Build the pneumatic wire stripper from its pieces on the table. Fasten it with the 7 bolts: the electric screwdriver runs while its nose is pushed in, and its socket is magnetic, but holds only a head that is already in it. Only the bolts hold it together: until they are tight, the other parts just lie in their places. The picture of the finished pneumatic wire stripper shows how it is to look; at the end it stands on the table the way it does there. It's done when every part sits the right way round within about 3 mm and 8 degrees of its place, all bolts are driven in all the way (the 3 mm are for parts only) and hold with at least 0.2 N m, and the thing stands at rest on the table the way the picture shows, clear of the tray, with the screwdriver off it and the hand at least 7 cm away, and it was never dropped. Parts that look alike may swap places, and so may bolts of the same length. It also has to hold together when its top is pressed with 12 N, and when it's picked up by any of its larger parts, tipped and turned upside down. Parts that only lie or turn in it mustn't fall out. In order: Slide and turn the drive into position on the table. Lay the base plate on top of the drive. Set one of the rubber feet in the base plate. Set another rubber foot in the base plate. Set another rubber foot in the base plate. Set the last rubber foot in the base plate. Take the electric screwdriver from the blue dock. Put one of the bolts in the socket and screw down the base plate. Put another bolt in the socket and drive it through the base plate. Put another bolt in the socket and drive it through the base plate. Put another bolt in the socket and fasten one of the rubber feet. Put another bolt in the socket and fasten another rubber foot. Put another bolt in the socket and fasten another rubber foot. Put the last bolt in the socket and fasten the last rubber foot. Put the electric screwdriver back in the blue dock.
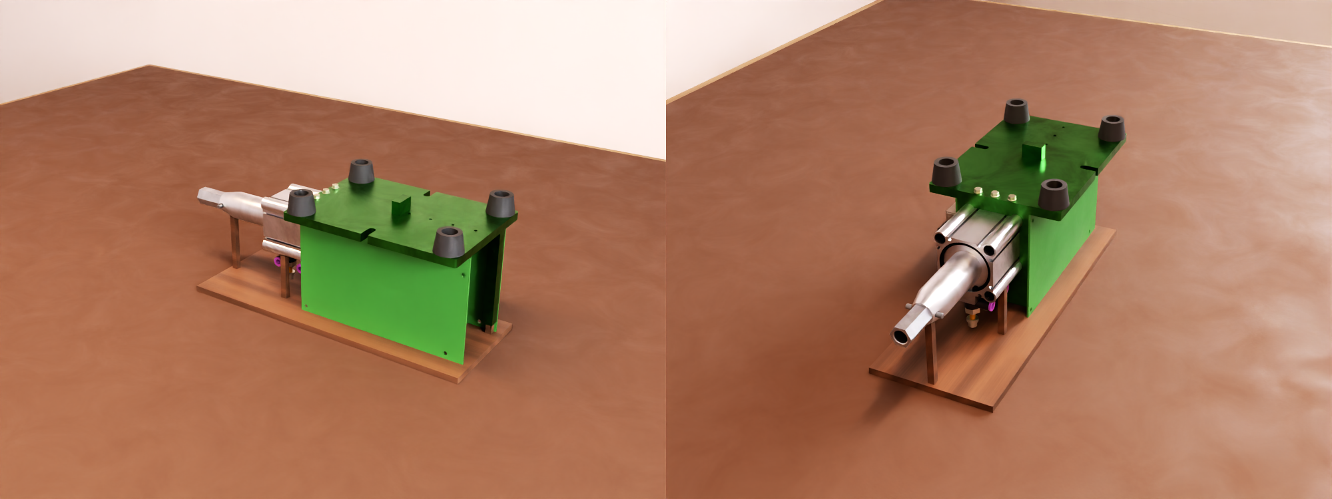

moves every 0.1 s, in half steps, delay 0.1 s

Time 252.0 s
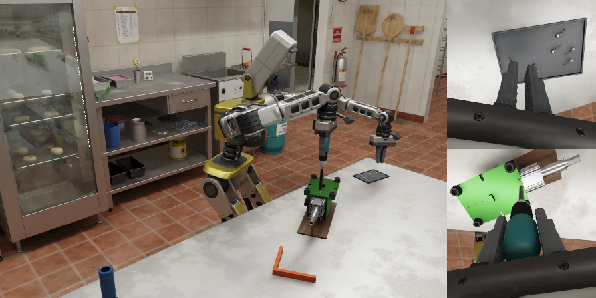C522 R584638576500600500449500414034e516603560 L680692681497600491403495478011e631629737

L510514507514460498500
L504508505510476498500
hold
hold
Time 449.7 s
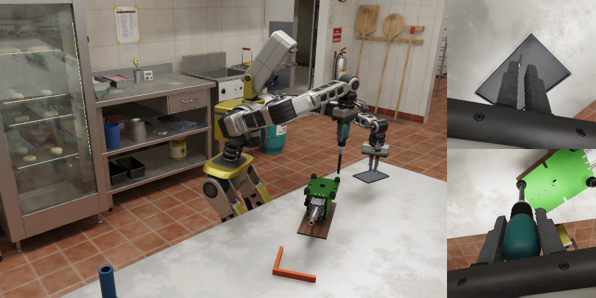C522 R609635605500600500428500430034e546598576 L666695664500600500413500549010e631636727

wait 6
R500500500
R501506502
R499510503
R498512501
R500510500
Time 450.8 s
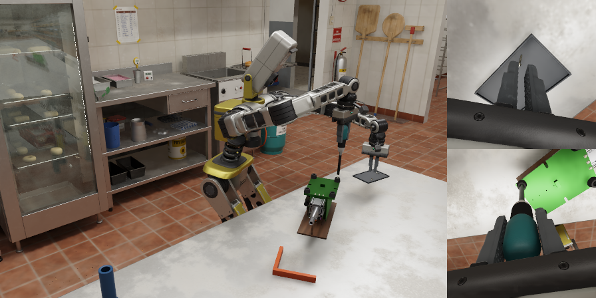C522 R609637606500600500428500430034e546599576 L666695664500600500413500549010e631636727

R500506500
R500502500
R500502500
R500502500
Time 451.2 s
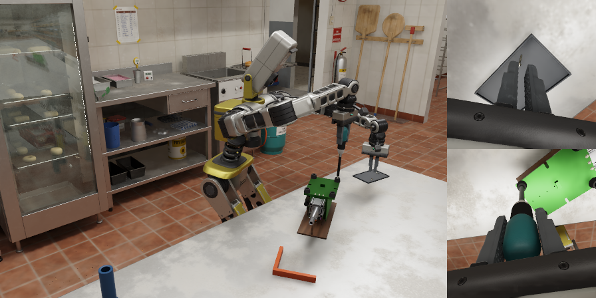C522 R609638606500600500428500430034e546600576 L666695664500600500413500549010e631636727

R500502500
R500502500
R498502501
R498502501
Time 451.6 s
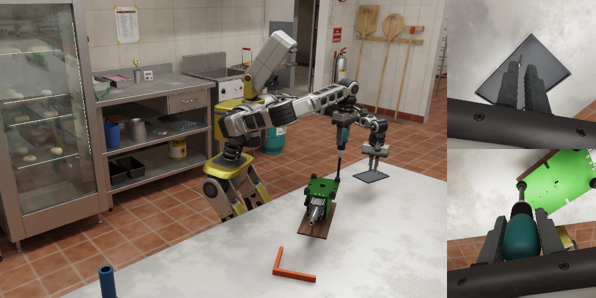C522 R609639606500600500428500430034e546600576 L666695664500600500413500549010e631636727

R500502500
R500502500
R500502500
R500502500
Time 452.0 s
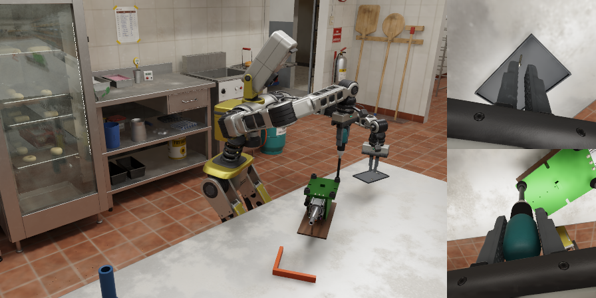C522 R609640606500600500428500430034e546601575 L666695664500600500413500549010e631636727

R500502500
R500502500
R500502500
R500502500
